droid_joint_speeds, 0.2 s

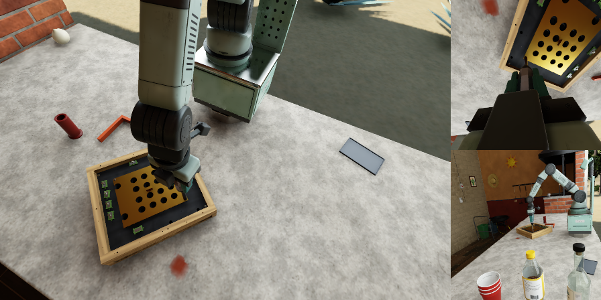R joints -12 38 0 108 0 33 14, 455 68 172, 0 0 -100, -2 -100 0, 29. Camera 604 231 644, -51 -19 -84, -44 89 6

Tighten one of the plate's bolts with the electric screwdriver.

[0.00, 0.00, 0.00, 0.01, 0.00, -0.01, -0.01, 1.00]
